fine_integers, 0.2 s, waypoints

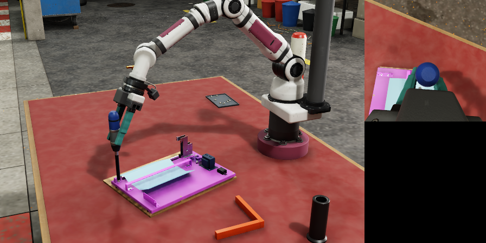R 580 55 921, 45 15 -88, 32 -95 1, 30. Camera 795 1218 1456, -31 -87 -38, -94 34 -2
57981,5524,92130,-29393,-4881,-7342,2977

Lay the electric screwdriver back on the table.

57927,5578,92251,-29390,-4876,-7349,0
